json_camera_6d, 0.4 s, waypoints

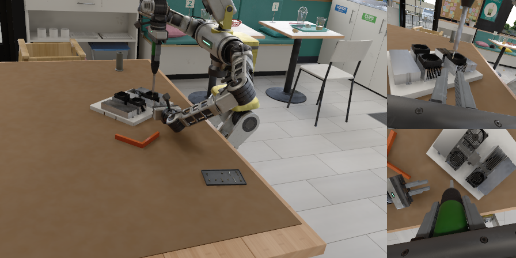R -164 -312 1794, -12 89 44, -38 -45 81, 37. L -149 -106 1797, -39 -39 83, 92 -8 39, 13. Base. Camera 818, 11 -89 -44
{"right": {"position": [-0.164, -0.312, 1.794], "rotation": [-0.916, 0.073, -0.394, -0.383, -0.445, 0.809], "gripper": 0.037}, "left": {"position": [-0.149, -0.106, 1.797], "rotation": [0.088, -0.917, -0.390, 0.915, -0.079, 0.394], "gripper": 0.013}, "base": [0.000, 0.000, 0.000]}

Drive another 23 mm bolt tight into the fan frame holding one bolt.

{"right": {"position": [-0.179, -0.352, 1.873], "rotation": [-0.917, 0.076, -0.393, -0.383, -0.447, 0.808], "gripper": 0.000}, "left": {"position": [-0.096, -0.058, 1.741], "rotation": [0.008, -0.989, -0.146, 0.916, -0.051, 0.397], "gripper": 0.013}, "base": [0.000, 0.000, 0.000]}
